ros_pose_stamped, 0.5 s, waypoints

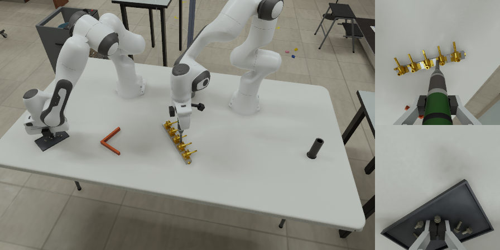R 502 -633 15, 0 0 -100, -36 93 0, 3. L 438 49 202, 0 0 -100, 92 39 0, 31. Camera 1295 226 1075, -69 -12 -72, -19 98 2
right_pose: {position: {x: 0.5024, y: -0.6330, z: 0.0152}, orientation: {x: 0.186, y: -0.983, z: 0.000, w: 0.000}}
right_gripper: {position: 0.0026}
left_pose: {position: {x: 0.4375, y: 0.0489, z: 0.2019}, orientation: {x: -0.553, y: -0.833, z: 0.000, w: 0.002}}
left_gripper: {position: 0.0315}

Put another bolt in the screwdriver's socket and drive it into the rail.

right_pose: {position: {x: 0.5024, y: -0.6328, z: 0.0150}, orientation: {x: 0.185, y: -0.983, z: 0.000, w: 0.001}}
right_gripper: {position: 0.0002}
left_pose: {position: {x: 0.4374, y: 0.0498, z: 0.2000}, orientation: {x: -0.557, y: -0.831, z: -0.002, w: 0.002}}
left_gripper: {position: 0.0003}
